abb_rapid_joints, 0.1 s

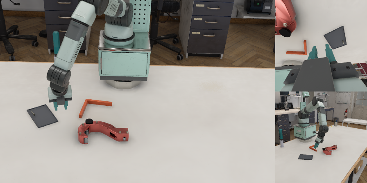R joints 17 55 -13 92 -4 51 -35, 397 -277 105, -36 -7 -93, 20 -98 0, 30. Camera 1730 -39 1091, -83 6 -56, 4 100 5
MoveAbsJ [17.0,55.2,-12.8,92.0,-3.5,50.6,-35.4], vmax, fine, tool0;
g_MoveTo 30.4;

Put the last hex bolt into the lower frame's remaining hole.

MoveAbsJ [23.1,54.7,-12.7,93.0,2.9,47.9,-31.6], vmax, fine, tool0;
g_MoveTo 31.9;
